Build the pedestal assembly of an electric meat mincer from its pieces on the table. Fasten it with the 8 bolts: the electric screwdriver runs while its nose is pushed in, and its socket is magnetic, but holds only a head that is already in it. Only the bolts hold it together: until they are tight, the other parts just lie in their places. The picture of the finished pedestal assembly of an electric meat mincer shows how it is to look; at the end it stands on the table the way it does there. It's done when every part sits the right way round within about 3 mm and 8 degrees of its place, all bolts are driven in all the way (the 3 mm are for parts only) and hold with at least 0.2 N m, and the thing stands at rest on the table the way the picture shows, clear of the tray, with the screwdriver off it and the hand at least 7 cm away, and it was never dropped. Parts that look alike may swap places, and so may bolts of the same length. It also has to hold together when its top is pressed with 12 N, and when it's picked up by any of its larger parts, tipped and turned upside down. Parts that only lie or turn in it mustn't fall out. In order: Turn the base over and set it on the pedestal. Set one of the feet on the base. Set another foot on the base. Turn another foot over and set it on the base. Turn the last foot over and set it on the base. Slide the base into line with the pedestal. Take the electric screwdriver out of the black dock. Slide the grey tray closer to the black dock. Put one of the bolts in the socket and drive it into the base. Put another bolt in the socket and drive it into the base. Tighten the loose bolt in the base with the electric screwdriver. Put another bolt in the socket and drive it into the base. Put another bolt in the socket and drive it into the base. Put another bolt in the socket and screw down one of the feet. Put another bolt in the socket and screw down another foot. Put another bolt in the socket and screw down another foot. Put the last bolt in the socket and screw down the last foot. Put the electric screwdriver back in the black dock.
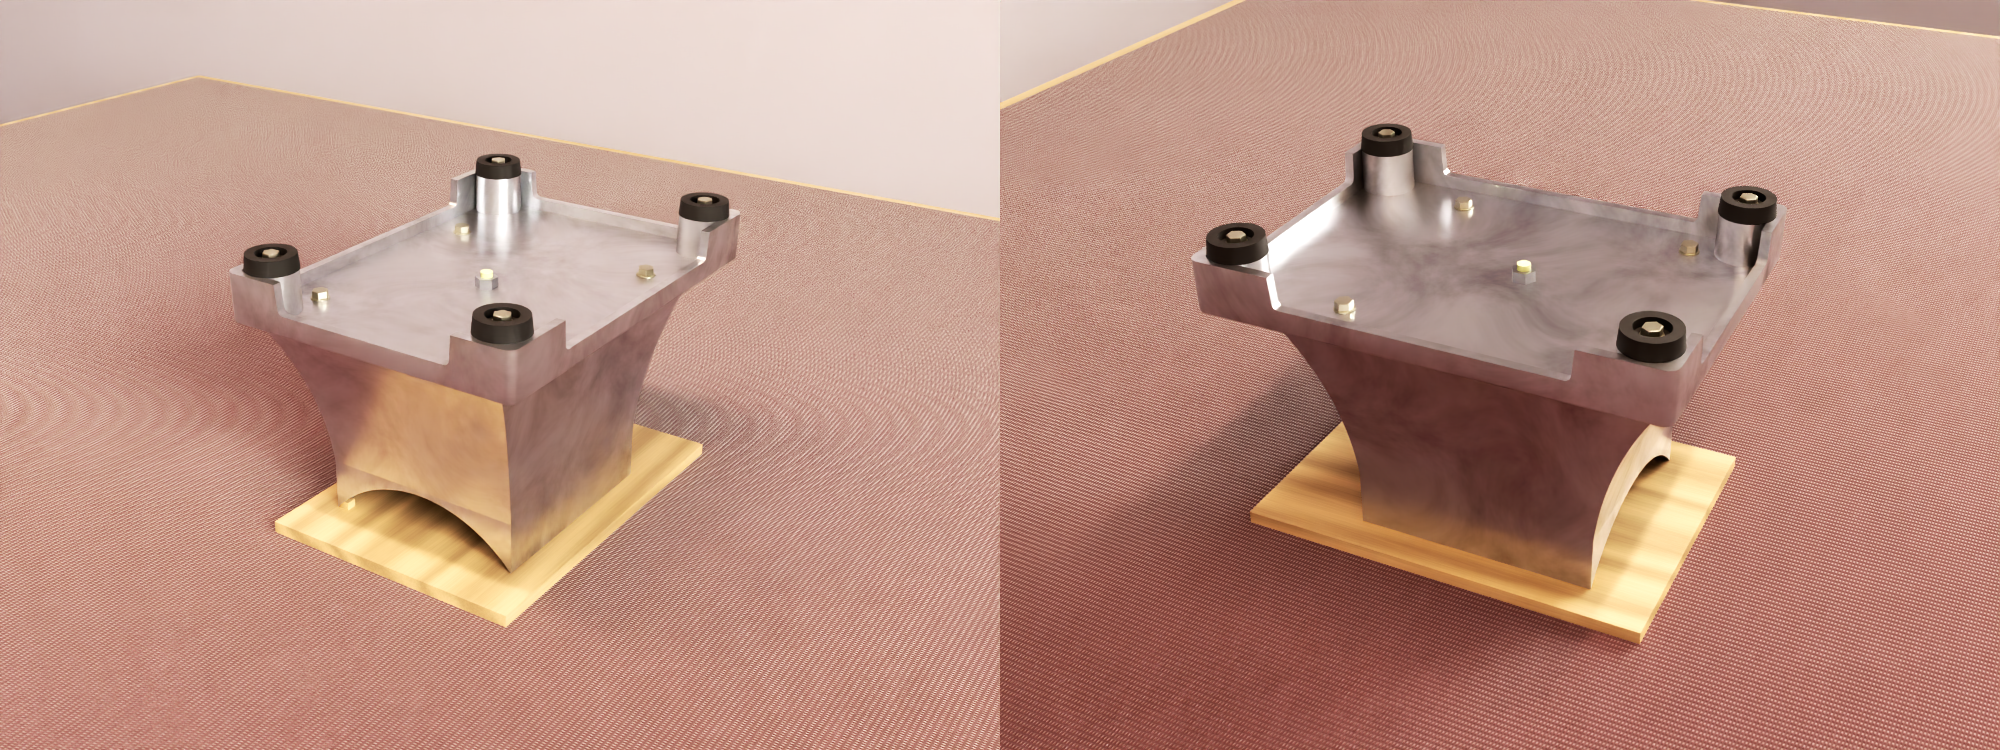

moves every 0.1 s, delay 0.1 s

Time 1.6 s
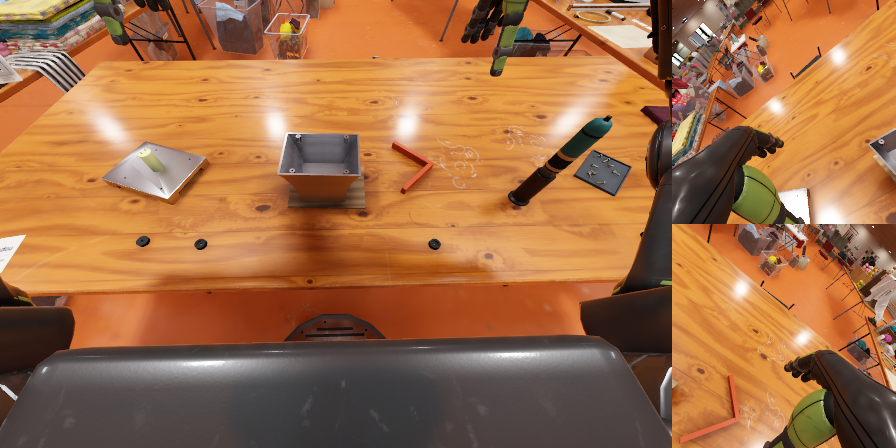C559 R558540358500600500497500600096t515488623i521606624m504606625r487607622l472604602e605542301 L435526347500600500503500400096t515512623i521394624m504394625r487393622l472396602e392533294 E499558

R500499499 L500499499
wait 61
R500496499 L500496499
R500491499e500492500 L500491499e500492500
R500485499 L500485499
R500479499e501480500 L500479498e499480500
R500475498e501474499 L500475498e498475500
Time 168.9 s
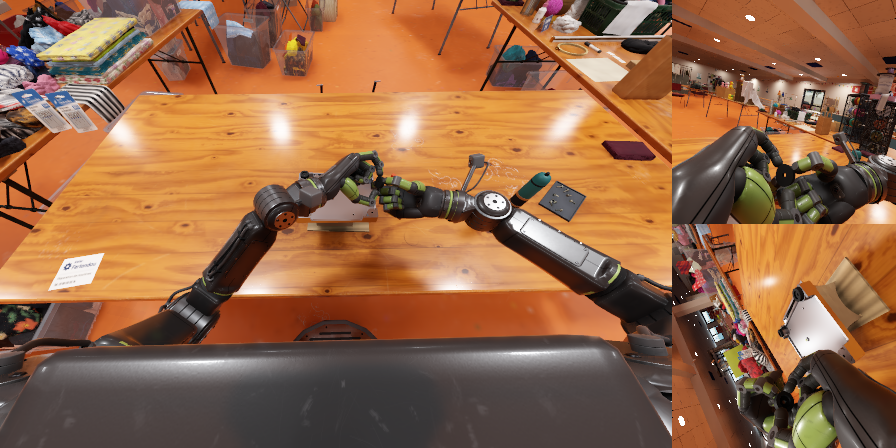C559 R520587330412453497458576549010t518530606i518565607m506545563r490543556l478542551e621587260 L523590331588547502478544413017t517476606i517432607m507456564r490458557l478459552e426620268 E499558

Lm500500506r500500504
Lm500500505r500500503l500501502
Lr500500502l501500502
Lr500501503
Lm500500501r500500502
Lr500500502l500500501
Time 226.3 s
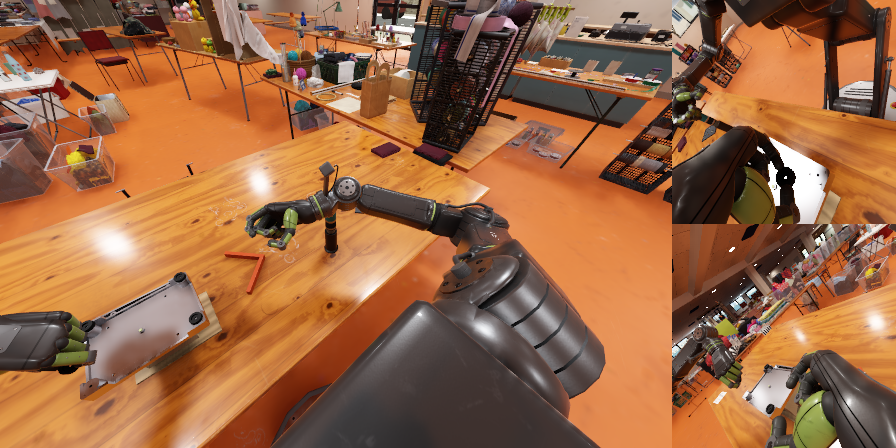C547 R459591324453526415412500548021t517521607i517572608m506544574r490540566l478539560e575589331 L391608272496600505401497484010t517471607i518436608m506455563r489457556l478458551e377570197 E460546

L500513497
L500509498
hold
hold
hold
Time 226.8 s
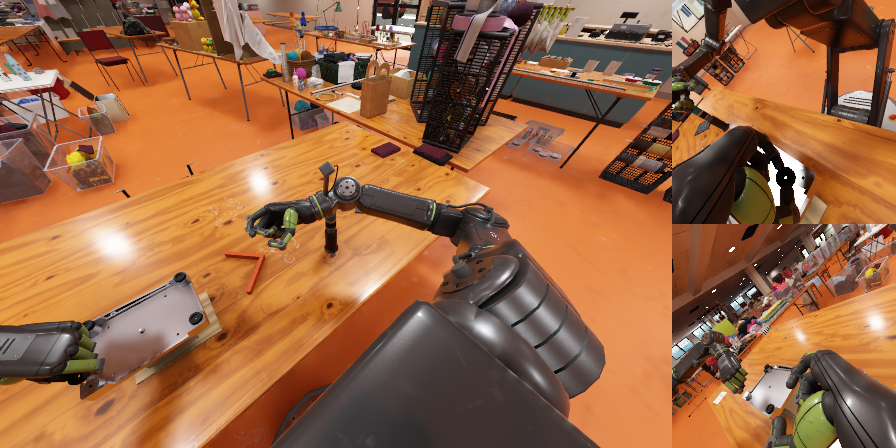C547 R459591324453526415412500548021t517521607i517572608m506544574r490540566l478539560e575589331 L391614270500600499402500482010t517471607i518436608m506455563r489457556l478458551e378572197 E460546

hold
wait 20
L501504497
L501509493
L502511492
L502509495501500499500
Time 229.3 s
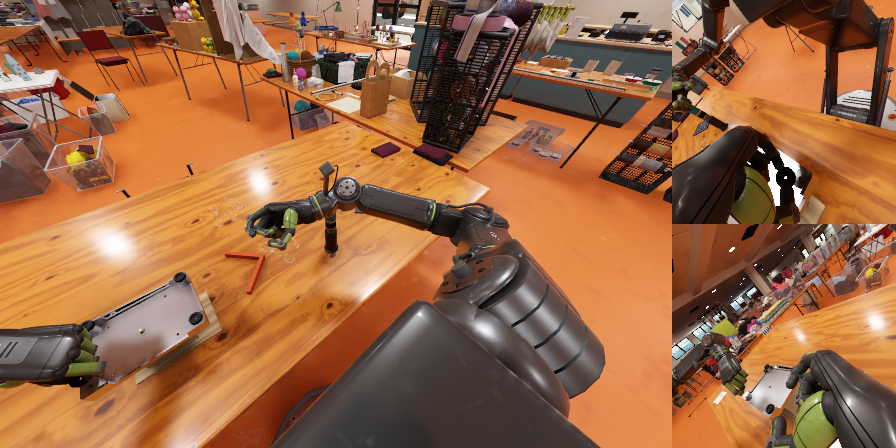C547 R459591324453526415412500548021t517521607i517572608m506544574r490540566l478539560e575589330 L391616269500600499402500482010t517471607i518436608m506455563r489457556l478458551e378573195 E460546

L501507497
L500506499500500500500
L500504500e499498501
hold
hold
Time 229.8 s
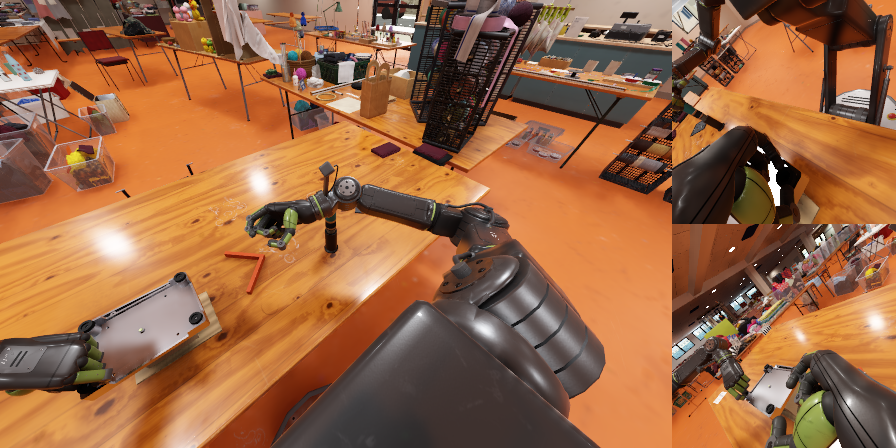C547 R459591324453526415412500548021t517521607i517572608m506544574r490540566l478539560e575589331 L392620268501600500402500482010t517471607i518436608m506455563r489457556l478458551e378574194 E460546

hold
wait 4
L501499499
hold
hold
Lt500498499i501504499
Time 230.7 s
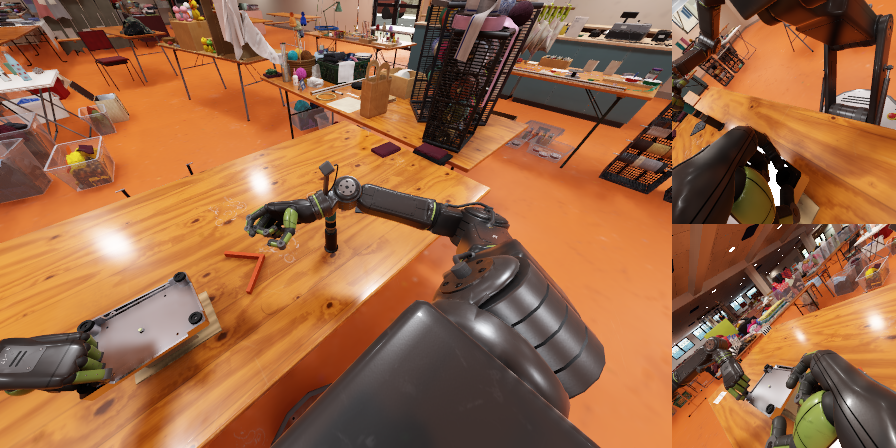C547 R459591324453526415412500548021t517521607i517572608m506544574r490540566l478539560e575589331 L392620268500600500402500482010t517471607i518436608m506455563r489457556l478458551e378573194 E460546

Lt501500500i500501500
Lt500502500i500498500
Lt499505500i499496500
Li499496500
Li500497500m500501502r500501502l500501502
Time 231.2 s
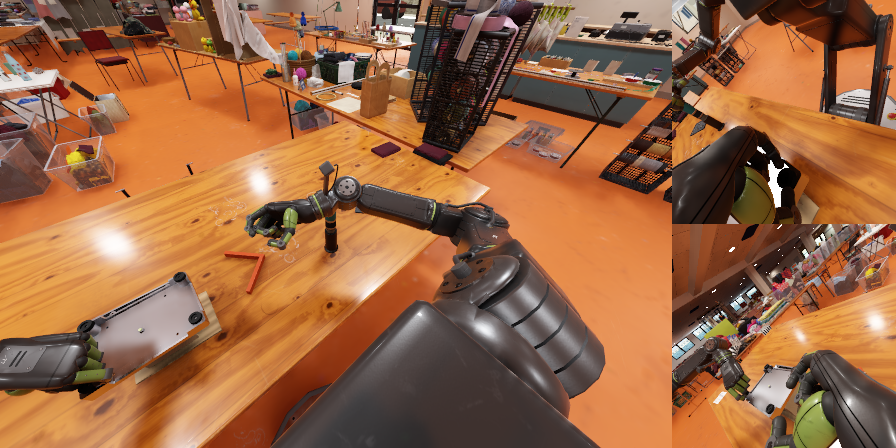C547 R459591324453526415412500548021t517521607i517572608m506544574r490540566l478539560e575589331 L392620268500600500402500482014t517473607i517434608m506455563r489457556l478458551e378573194 E460546

Lm500501506r501502505l500502504
Lt500499500r500501505l500501504
Lt500503499i499496499m500500506r500501506l500501505
Lm500500506r500501505l500501505
Lr500501504
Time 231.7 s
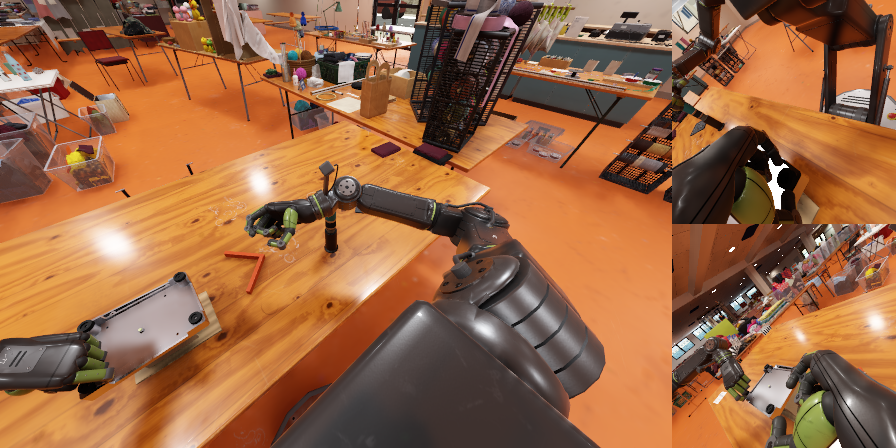C547 R459591324453526415412500548021t517521607i517572608m506544574r490540566l478539560e575589331 L391620268500600500402500482019t517477606i517429608m506456570r490459563l478460557e378573194 E460546

Lt500501500i500499500m500500503
hold
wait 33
R499499499501500500500 L501498499
R493501501504499500500 L501493499
R485504504507497501500 L501487499
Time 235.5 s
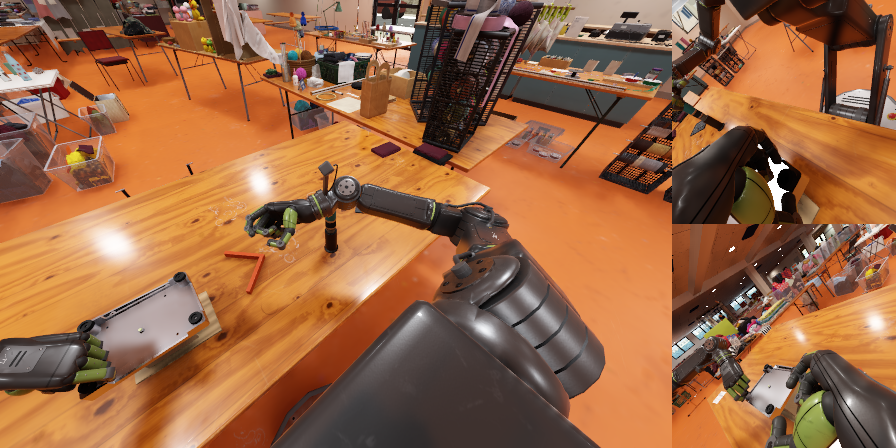C547 R459591324453526416412500548021t517521607i517572608m506544574r490540566l478539560e574589331 L392620268500600500402500482022t517479606i517427607m506456574r490460566l478461559e378573194 E460546

R475505506511495502500e469507510 L501481500
R468506507515494502500 L502476500
R465507505517493502500 L507472502501498501500
R465508502517492501500 L515474504503495502500
R465506500517492500500 L525487505505490503500
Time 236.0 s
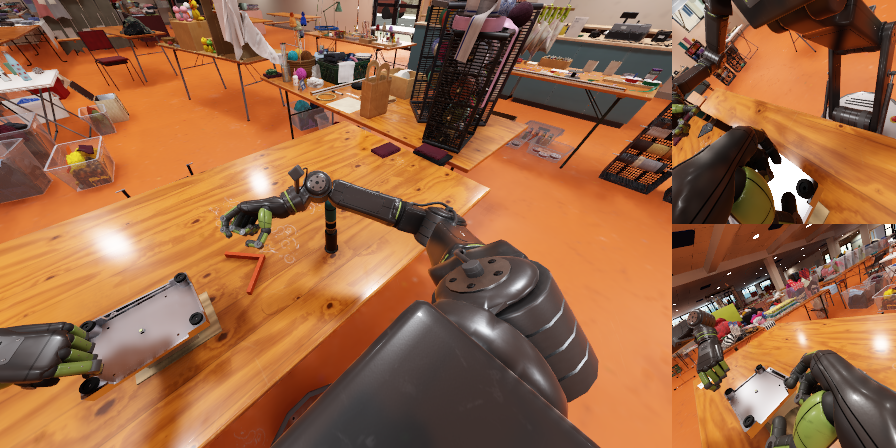C547 R443596327462546420408486536021t517521607i517572608m506544574r490540566l478539560e557593336 L394609269499600501402499480022t517479606i517427607m506456574r490460566l478461559e378570194 E460546

R466506498517492500500 L531501504507487504500t499505501i499495500
R466506498517492500500 L528507503508488504500
R466505498517492499500 L520507502507490503500t499506502i499494502
R467503497517492499500 L513505502505492502500t499508508i499494508
R467503495517491499500 L510504501504494501500t499505506i499495507
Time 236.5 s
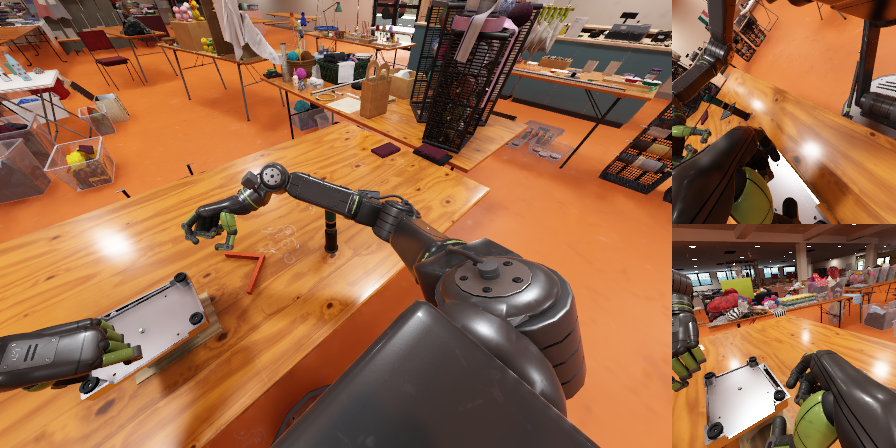C547 R424601327475569433403479514021t517521607i517572608m506544574r490540566l478539560e533592339 L406609272491599512408497460031t516485608i516421609m506456574r490460566l478461559e378570187 E460546

R469502495517491498500 L508503500504496501500t500507511i500489514
R471501495517492498500 L507502499503496501500t500505508i500496507
R474499495517492499500 L508503499503496501500t500514509i501488507
R475499495517492498500 L508504499503495502500t500506505i500496503
R475499496517492498500 L510505499504494502500t501512502i500487500
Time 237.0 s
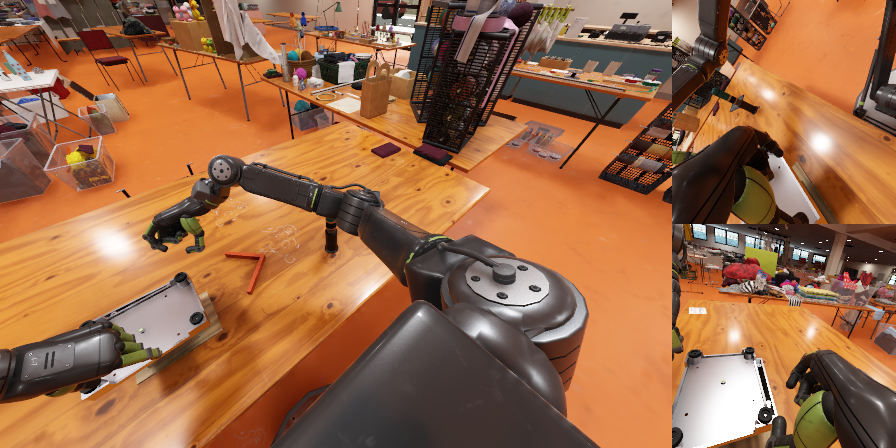C547 R410603326486586452402480493021t517521607i517572608m506544574r490540566l478539560e512584339 L410611272488598516412497453049t515497623i515409624m506456574r490460566l478461559e380570183 E460546

R475498497517492498500 L512507499506492502500t500505500i500497500
R477497498517493497500 L514512500508489503500t500510498i501492498
R479496498517493497500 L514515501508489503500i500496499
R480495497517492498500 L510516504506492502500
R482494497516493498500 L503517506504496501500
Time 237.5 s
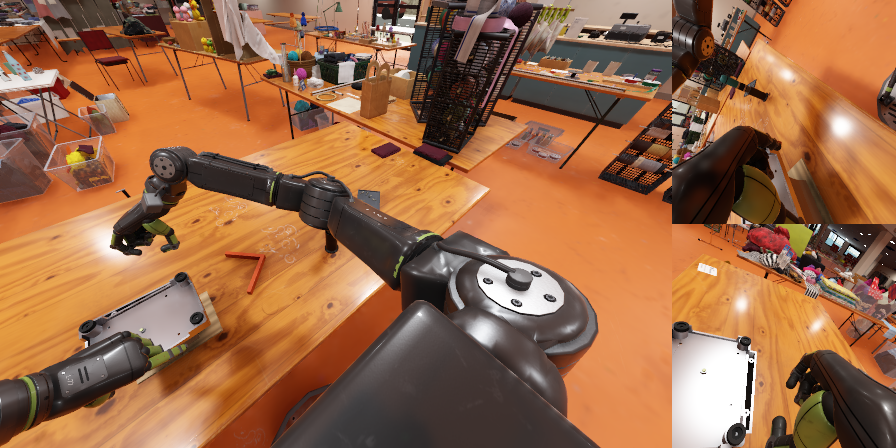C547 R396603325496598480404491474021t517521607i517572608m506544574r490540566l478539560e494572334 L415617272480595525421499439070t515511623i515396624m506456574r490460566l478461559e381572177 E460546

R485495498513495498500 L499514506
R490497498509496499500 L498510505
R496498499505498500500
hold
hold
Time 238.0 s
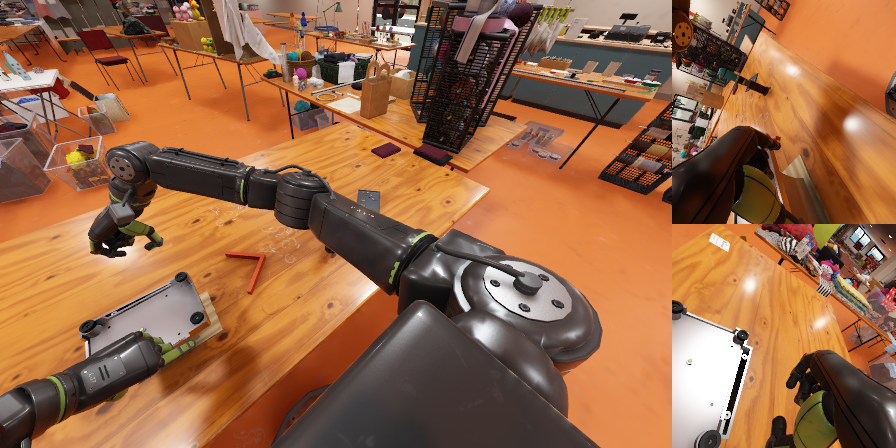C547 R389602325500600500407500464021t517521607i517572608m506544574r490540566l478539560e485565328 L415624275479594527423501436072t515512623i515395624m506456574r490460566l478461559e382575178 E460546

L501499500
hold
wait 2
R502499499
hold
hold
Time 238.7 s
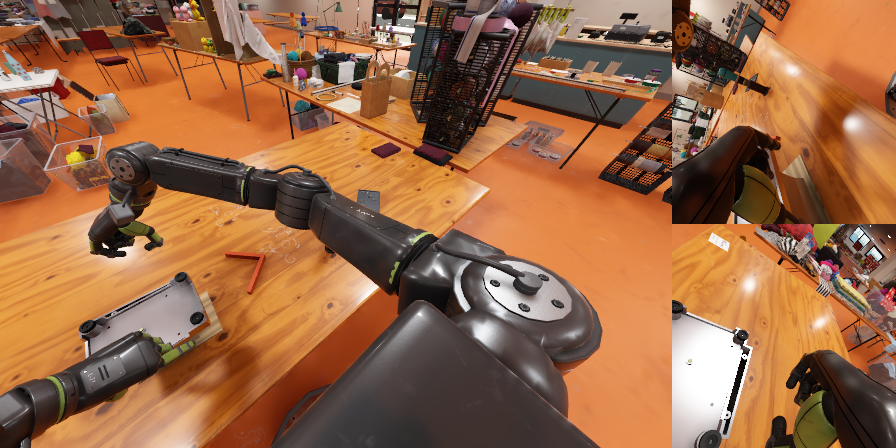C547 R389602325500600500407500464021t517521607i517572608m506544574r490540566l478539560e485565328 L415624275479594527423501436072t515512623i515395624m506456574r490460566l478461559e382575178 E460546

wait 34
L499499501
L496499503
L496499505
L497499505
L497499504500501500500
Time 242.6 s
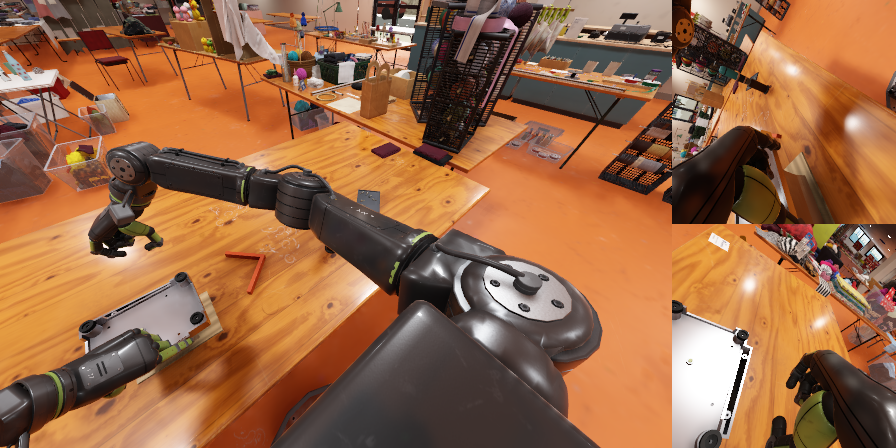C547 R389602325500600500407500464021t517521607i517572608m506544574r490540566l478539560e485565328 L413624277479594527423501436072t515512623i515395624m506456574r490460566l478461559e382576178 E460546

L497498503t499500500
L496499503500501500500
L496500504500501500500
L496500504500501501500
L496500504500501501500
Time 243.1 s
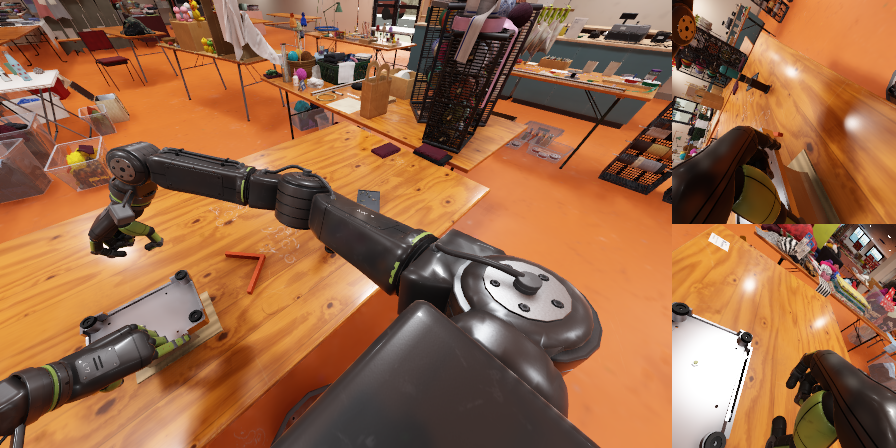C547 R389602325500600500407500464021t517521607i517572608m506544574r490540566l478539560e485565328 L411624279480594527422501437072t516513623i515395624m506456574r490460566l478461559e382576180 E460546

L496500504500501500500l501500500
L496500504500501500500
hold
L499499501
hold
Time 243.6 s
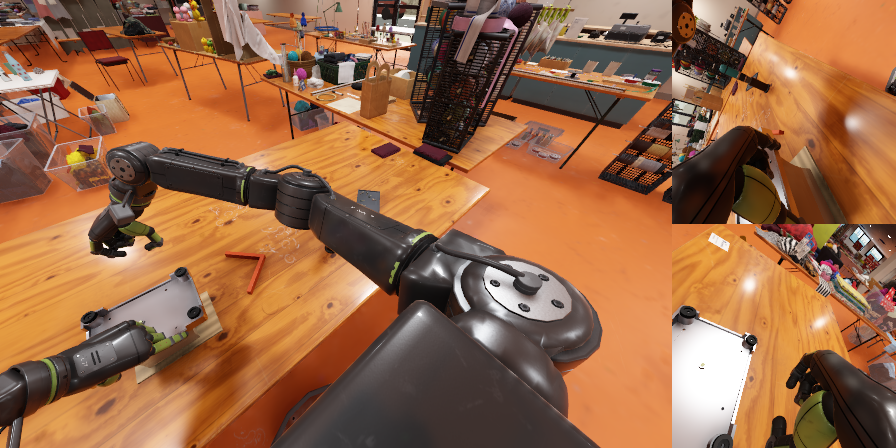C547 R389602325500600500407500464021t517521607i517572608m506544574r490540566l478539560e485565328 L409624280480594528421501439072t516513623i515395624m506456574r490460566l479461559e381576181 E460546

hold
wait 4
Lt498499500
hold
hold
Lt498499500
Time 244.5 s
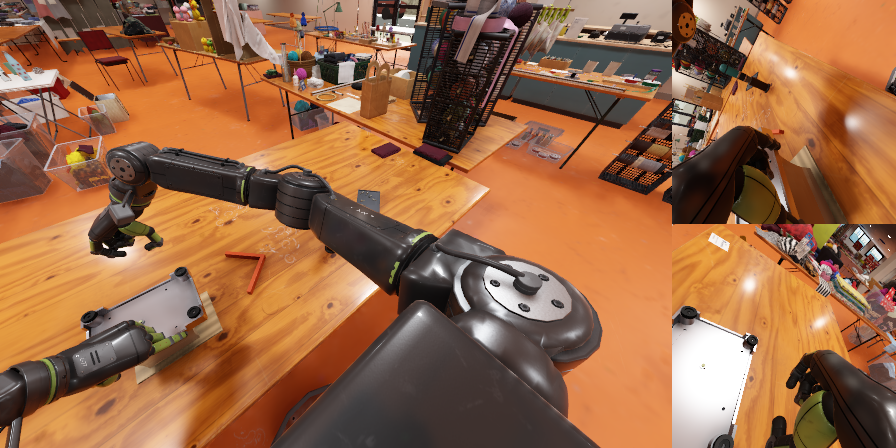C547 R389602325500600500407500464021t517521607i517572608m506544574r490540566l478539560e485565328 L409624280480594528421501438072t516513623i515395624m506456574r490460566l479461559e382576181 E460546

hold
hold
hold
hold
Lt497499500
hold
Lt497498500
Lt498499500
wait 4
Lt499498500
Lt499496500
hold
Lt498496501
L501499501
L500499502
L500499502
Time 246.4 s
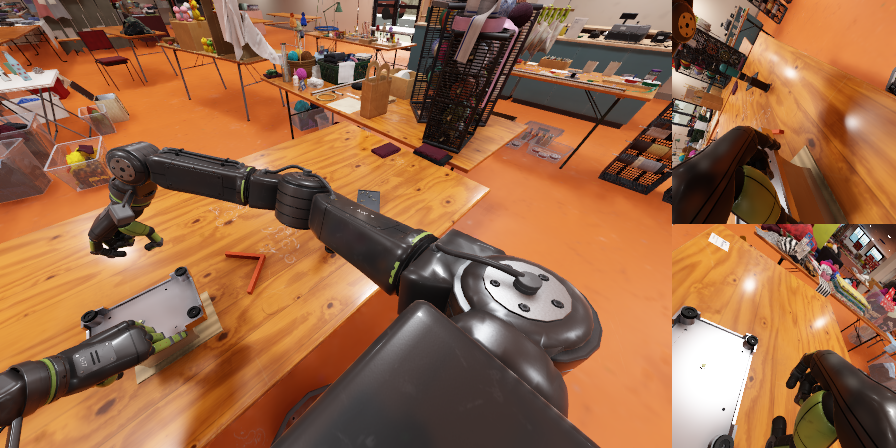C547 R389602325500600500407500464021t517521607i517572608m506544574r490540566l478539560e485565328 L408624280480594528421501438068t516508623i515395624m506456574r490460566l479461559e382576181 E460546

L500500503500501501500t498501500
L500500503t499504499
L499499503t499505499
L499499503
L499499503
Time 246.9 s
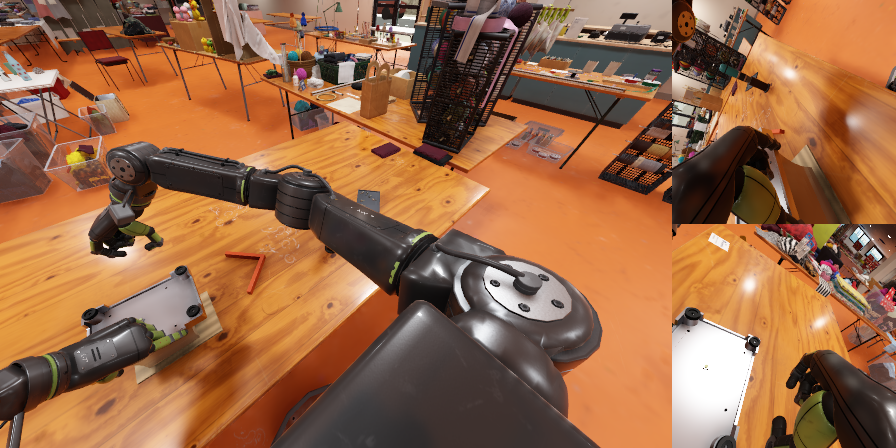C547 R389602325500600500407500464021t517521607i517572608m506544574r490540566l478539560e485565328 L408624281480594528421501439069t516510623i515395624m506456574r490460566l479461559e381576182 E460546

hold
Lt499500500
hold
L502500499
L503499497
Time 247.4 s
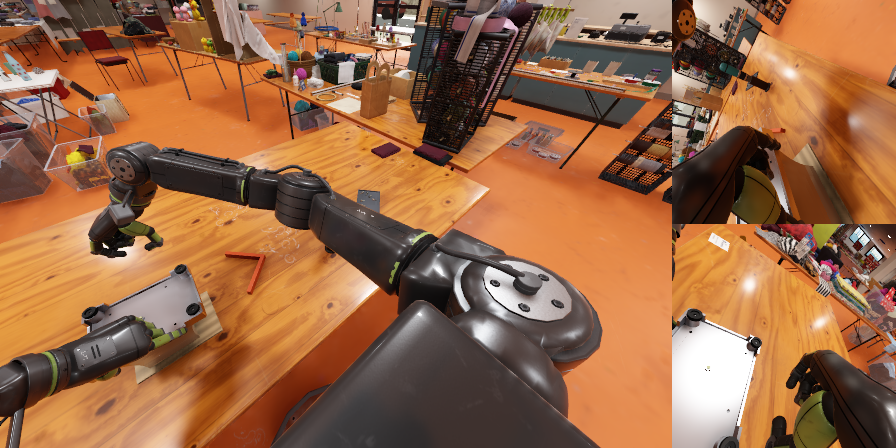C547 R389602325500600500407500464021t517521607i517572608m506544574r490540566l478539560e485565328 L407624282480594528421501439072t516513623i515395624m506456574r490460566l479461559e381577183 E460546

L505499495
L506499494
L506499495
hold
hold
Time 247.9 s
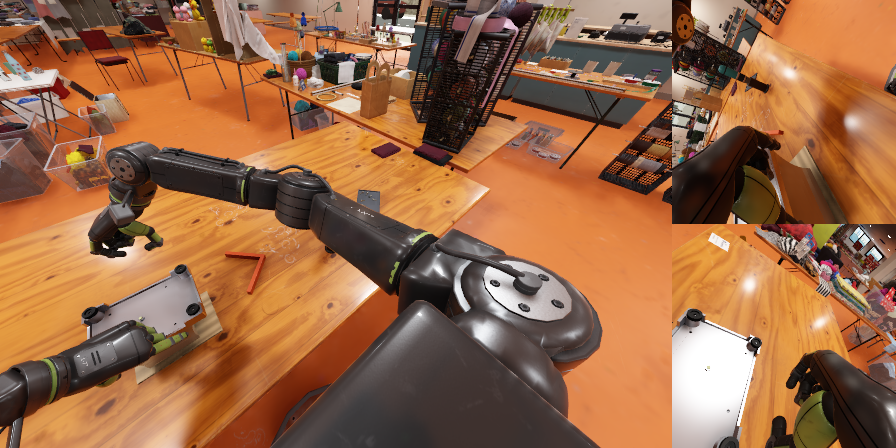C547 R389602325500600500407500464021t517521607i517572608m506544574r490540566l478539560e485565328 L409624280479594528421501439072t515512623i515395624m506456574r490460566l479461559e382576181 E460546

hold
hold
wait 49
L502498499e498496501
Re499496500 L503492498
L505484497
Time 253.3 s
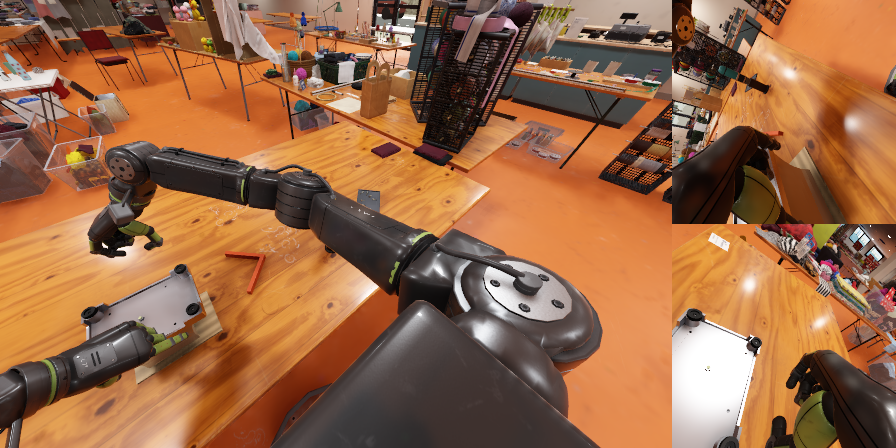C547 R389601325500600500407500464021t517521607i517572608m506544574r490540566l478539560e485565328 L409623279480594528421501439072t515512623i515395624m506456574r490460566l479461559e381575181 E460547

L503476498500497499500
L498471501499492498500
L492469507498487497500
L488471513498484495500
L486474516499482495500
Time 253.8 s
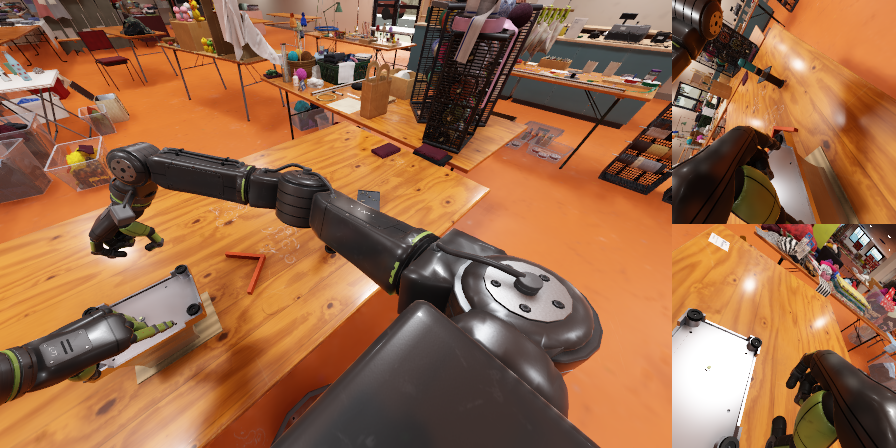C547 R389602325500600500407500464021t517521607i517572608m506544574r490540566l478539560e485565328 L407610281479595523430502428072t515512623i515395624m506456574r490460566l479461559e380571181 E460546

L485477514499482495500
L484483511499482494500
L483487509500483494500
L483489507500483494500
L484491505500483493500
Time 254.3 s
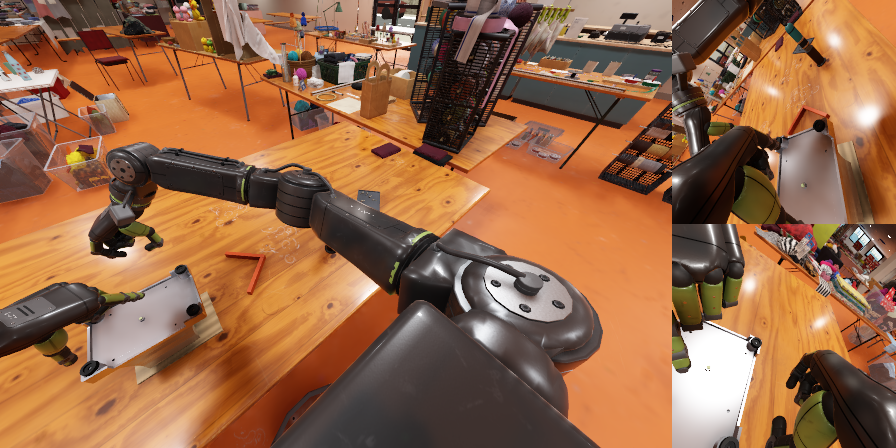C547 R389602325500600500407500464021t517521607i517572608m506544574r490540566l478539560e485565328 L399602286484597516455507411072t515512623i515395624m506456574r490460566l479461559e379569186 E460546

L484494504500483493500
L483497502500483493500
L483501500500483492500
L483503499501483492500
L484505498501483492500
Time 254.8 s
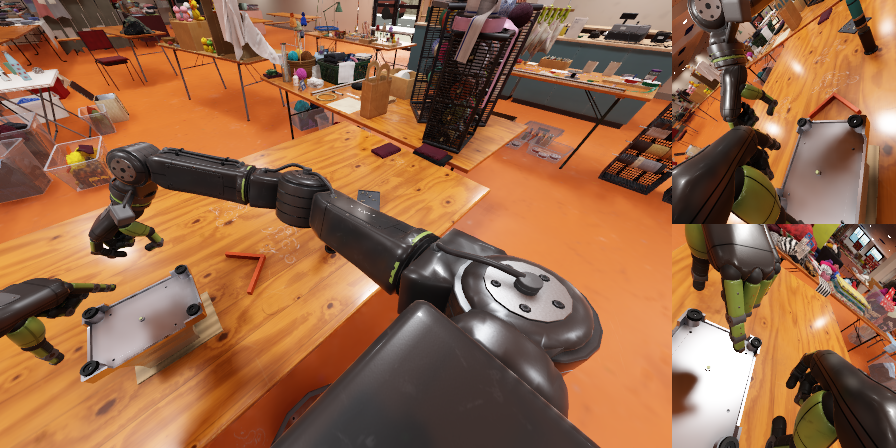C547 R389602325500600500407500464021t517521607i517572608m506544574r490540566l478539560e485565328 L389600288495599512490511401072t515512623i515395624m506456574r490460566l479461559e379568185 E460546

L484506497501484491500
L484508495500484491500
L484510494500484491500
L484512492500484491500
L484514491501484490500
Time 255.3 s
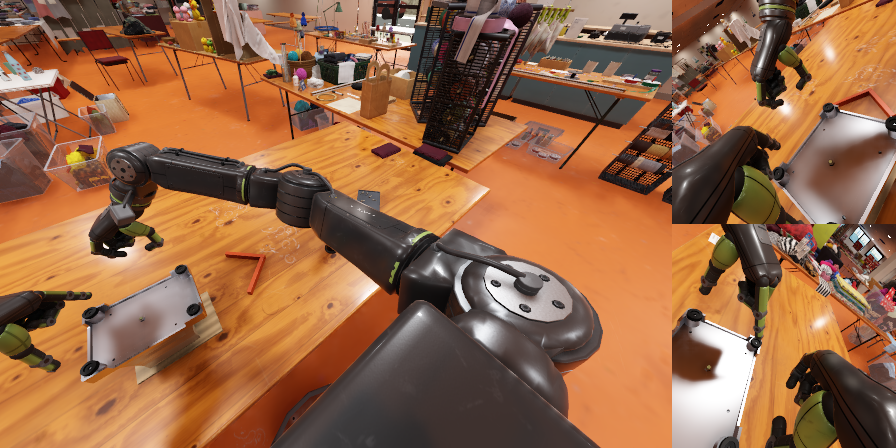C547 R389602325500600500407500464021t517521607i517572608m506544574r490540566l478539560e485565328 L380605286508599513523511403072t515512623i515395624m506456574r490460566l479461559e380570181 E460546

L484516489501484490500
L484518489500484490500
L484519490500485490500
L484519491500485491500
L491519495500488492500
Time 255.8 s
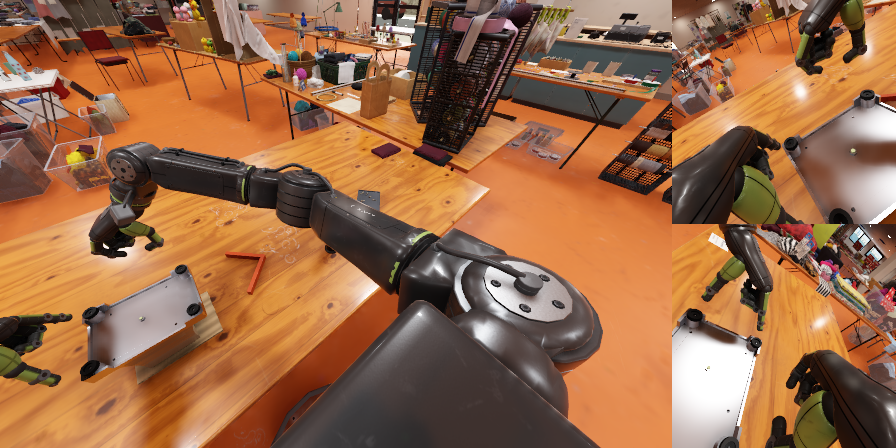C547 R389602325500600500407500464021t517521607i517572608m506544574r490540566l478539560e485565328 L371615280523596519552504414072t515512623i515395624m506456574r490460566l479461559e382571175 E460546

L500519499500492495500
L507515503500496498500
L509511505
L507505504
L504501502500500500500
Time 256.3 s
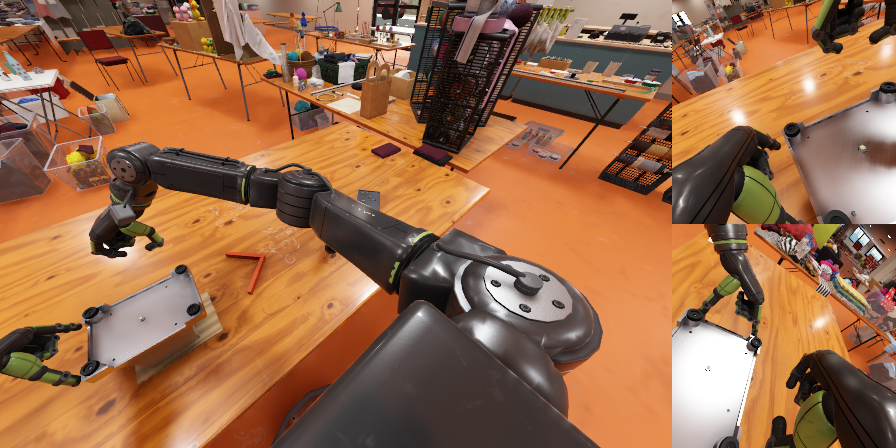C547 R389602325500600500407500464021t517521607i517572608m506544574r490540566l478539560e485565328 L371623281527594521561500420072t515512623i515395624m506456574r490460566l479461559e383574175 E460546

hold
hold
L501498499
hold
hold
hold
L501499500
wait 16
L503498501
L504498503
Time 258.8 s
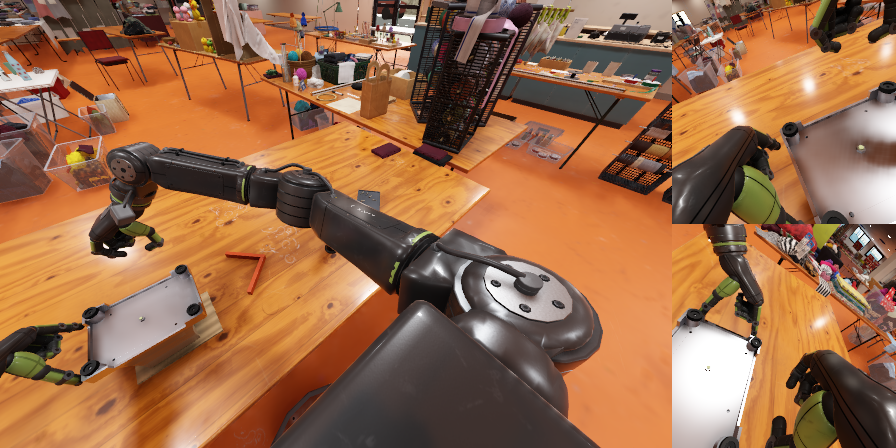C547 R389602325500600500407500464021t517521607i517572608m506544574r490540566l478539560e485565328 L371624281527594521561500421072t515512623i515395624m506456574r490460566l479461559e383575175 E460546

L505498503
L504498502
L504498501500499501500
L503499501
L503499501
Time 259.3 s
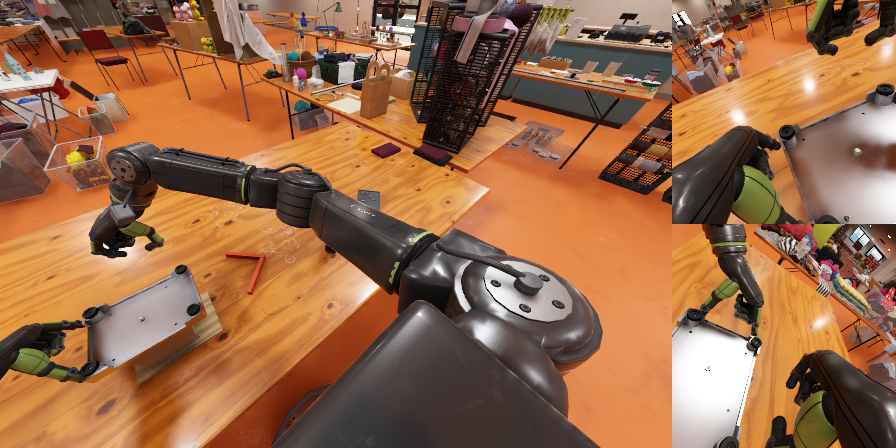C547 R389602325500600500407500464021t517521607i517572608m506544574r490540566l478539560e485565328 L373623282527594521561500421072t515512623i515395624m506456574r490460566l479461559e383575176 E460546

L503499501
L504499502
L504499502t502500500
L504499502i501500500
hold
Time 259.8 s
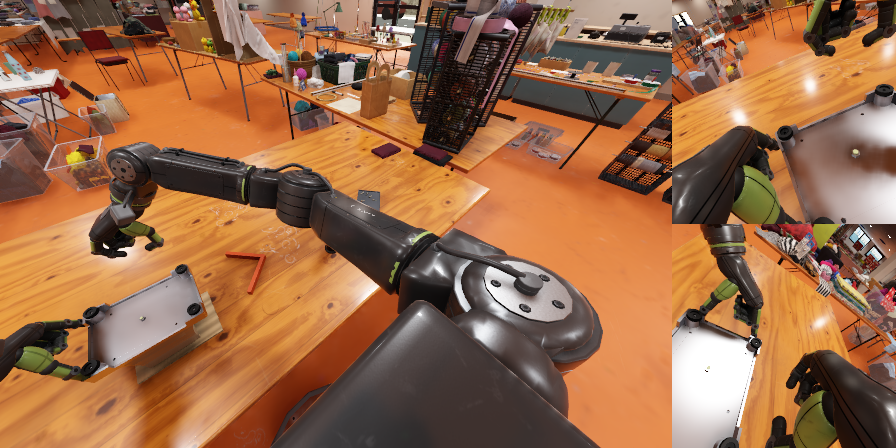C547 R389602325500600500407500464021t517521607i517572608m506544574r490540566l478539560e485565328 L374623283526594521561501421072t513513623i514395624m506456574r490460566l479461559e383576177 E460546

hold
L502500500
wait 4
Lt502499500
hold
hold
hold
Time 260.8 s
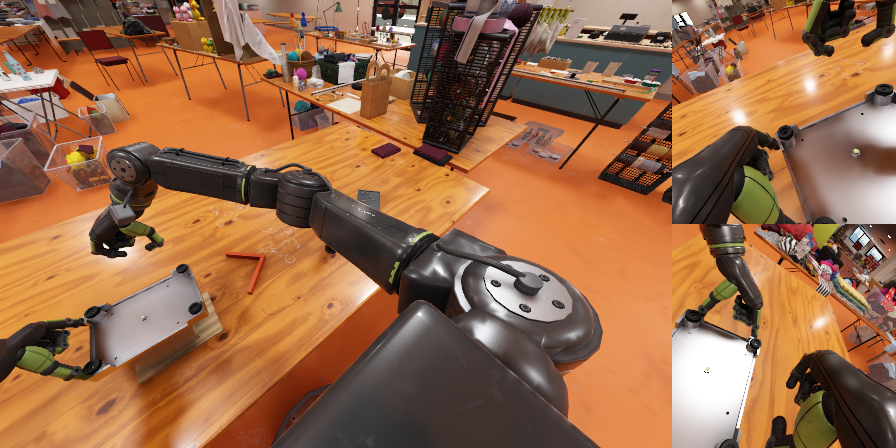C547 R389602325500600500407500464021t517521607i517572608m506544574r490540566l478539560e485565328 L374623283526594521561501421071t515512622i515394624m506456574r490460566l479461559e383576177 E460546

Lt502499500i501500500
Lt502498501
Lt503496501
Lt501498501
hold
Lt501500500
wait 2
Lt502500500
Lt502499500i500501500
Lt502498500i500502500
Li500503501
Lt502498501i500504501
Li500505502
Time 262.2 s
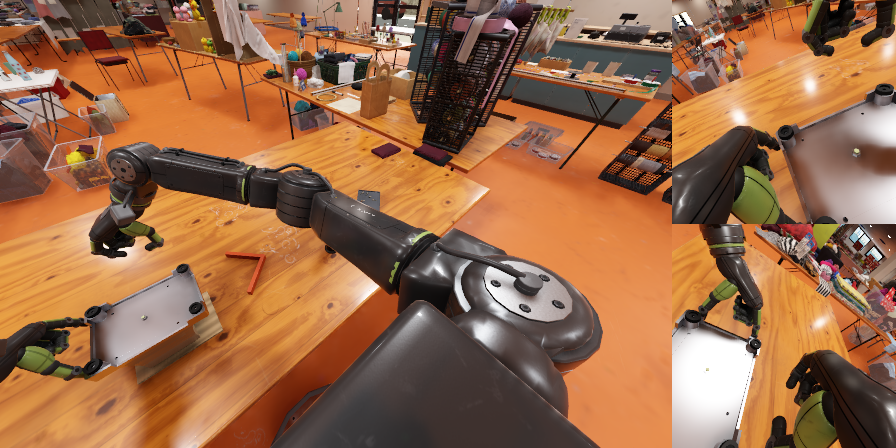C547 R389602325500600500407500464021t517521607i517572608m506544574r490540566l478539560e485565328 L374623283526594521561501421067t515509623i515396624m506456574r490460566l479461559e383576177 E460546

Li500505502
Li500505501
Lt500502500i500498500
Lt501503499i501494498
Lt501504499i501493498
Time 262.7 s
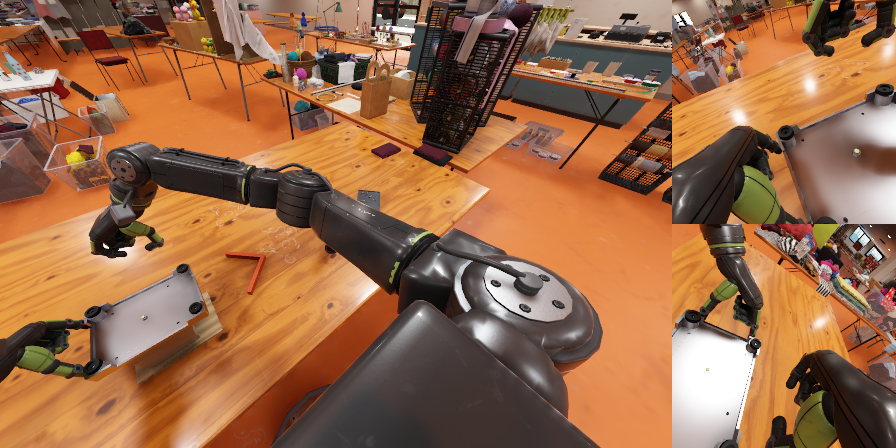C547 R389602325500600500407500464021t517521607i517572608m506544574r490540566l478539560e485565328 L374623283526594521561501421064t515508624i515402626m506456574r490460566l479461559e383576177 E460546

Li501494498
Lt501502499
Lt501500500
Lt501498500
Lt502496501i501501500
Li501502501
Li501504501
Li501505501
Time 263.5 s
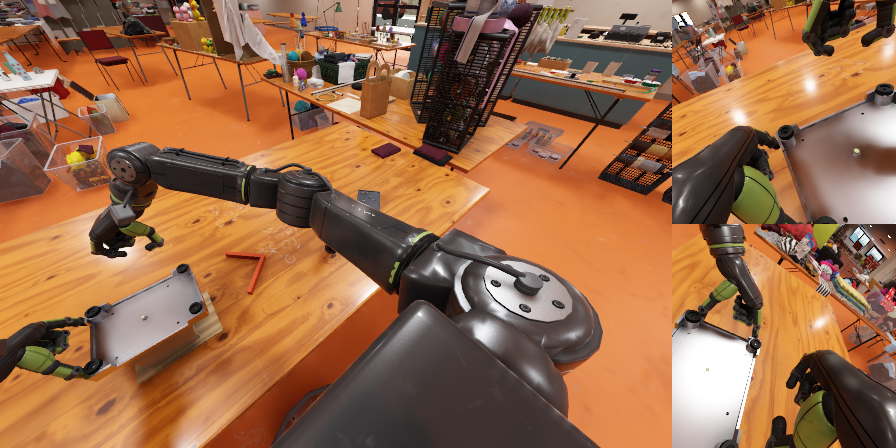C547 R389602325500600500407500464021t517521607i517572608m506544574r490540566l478539560e485565328 L374623283526594521561501421069t515509623i515394623m506456574r490460566l479461559e383576177 E460546

Li501505501
Lt500502500i500500501
Lt500502500i499498500
Lt500502499i500497499
Lt500502499i500498499
Li500495498
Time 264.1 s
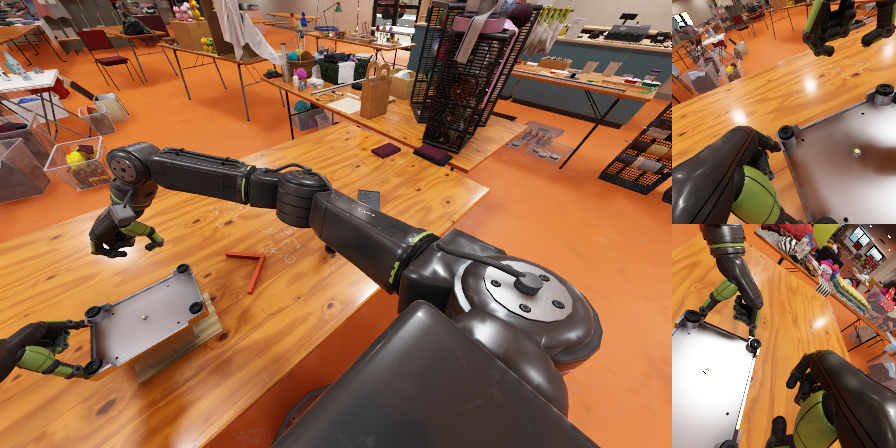C547 R389602325500600500407500464021t517521607i517572608m506544574r490540566l478539560e485565328 L374623283526594522561501421067t515510623i515399625m506456574r490460566l479461559e383576177 E460546

Lt501501500
Lt501499501i501494498
Li501493498
Lt501500500
Li501496498
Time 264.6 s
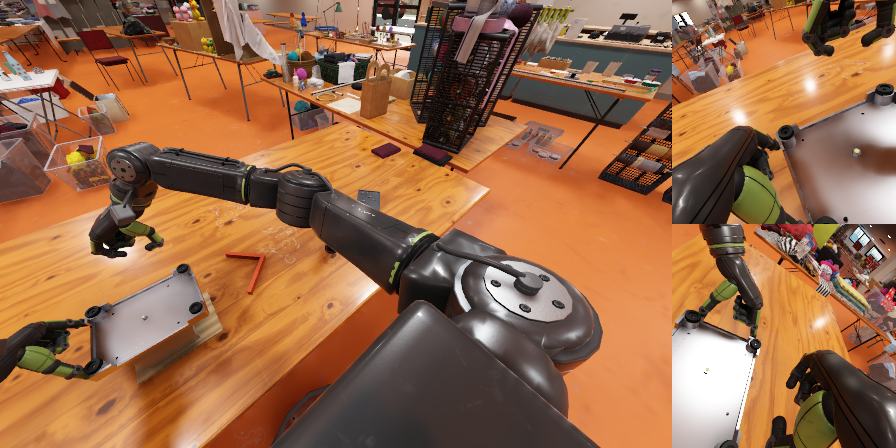C547 R389602325500600500407500464021t517521607i517572608m506544574r490540566l478539560e485565328 L374623283526594521561501421071t515511623i515393623m506456574r490460566l479461559e383576177 E460546

hold
Lt501500500
Lt501499500i500499500
Lt501498500i500501500
L499498498t501497501i500503501
L495498495t501497501i500505501
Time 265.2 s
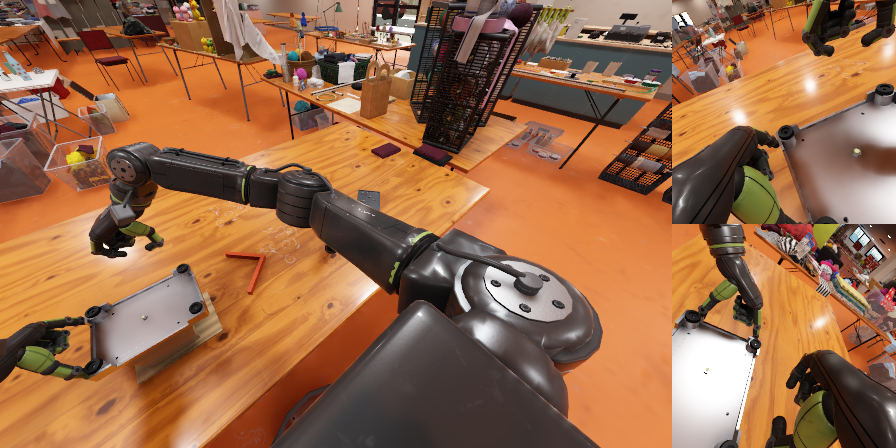C547 R389602325500600500407500464021t517521607i517572608m506544574r490540566l478539560e485565328 L374623283526594522561501421070t515510623i515392622m506456574r490460566l479461559e383576177 E460546

L492492493t500500501i500503502
L493482495t500503500i500500501e497489497
L494473496t499504499
L495468497500500500500
L497471497
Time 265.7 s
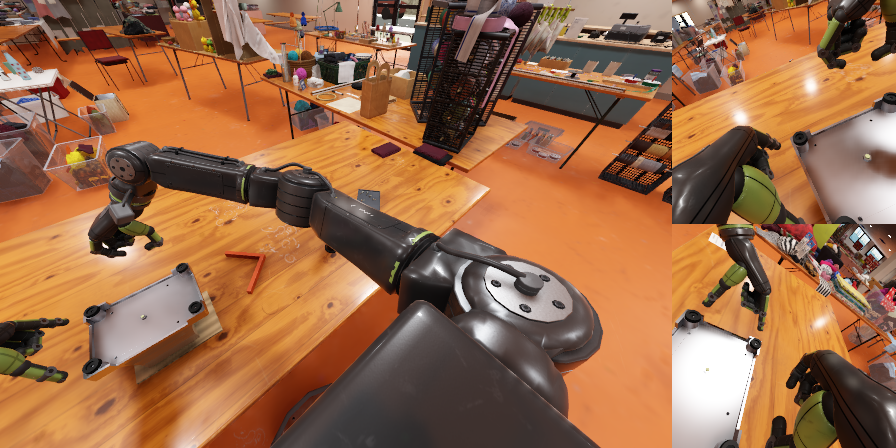C547 R389601325500600500407500464021t517521607i517572608m506544574r490540566l478539560e485564328 L370615281526594522561501421071t515511623i515394624m506456574r490460566l479461559e382571175 E460546

L498480496
L499489497
hold
hold
L502498500
hold
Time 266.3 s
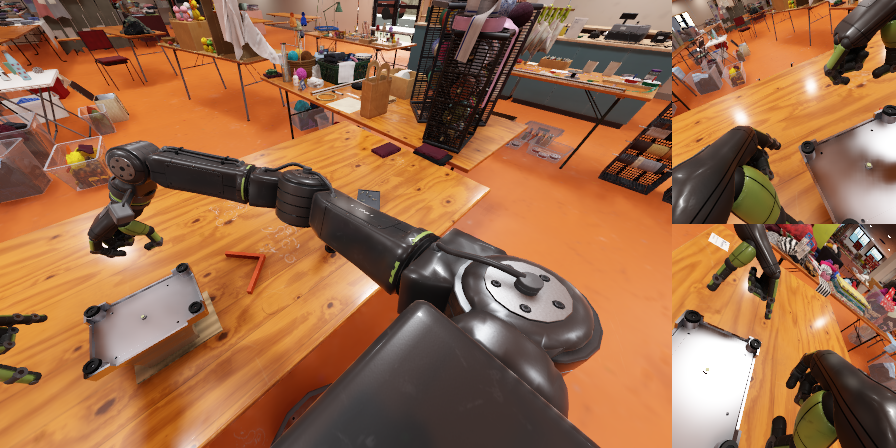C547 R389601325500600500407500464021t517521607i517572608m506544574r490540566l478539560e485564328 L368607279527594522562501421072t515512623i515394624m506456574r490460566l479461559e382568174 E460546

hold
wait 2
B500497500
B500489500
B501476500
B501464500
